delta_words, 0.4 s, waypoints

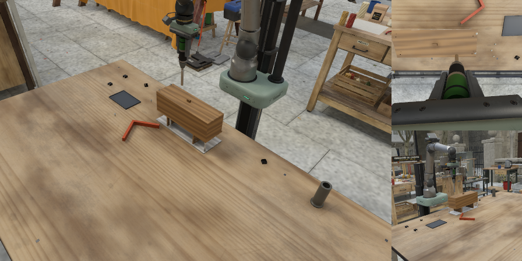R -22 509 1096, 0 100 0, -77 0 64, 33. Base. Camera 1620, 4 65 76, 100 -6 0

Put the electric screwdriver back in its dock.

R right 1 up 1 tipaway 0 close 33 B500608499
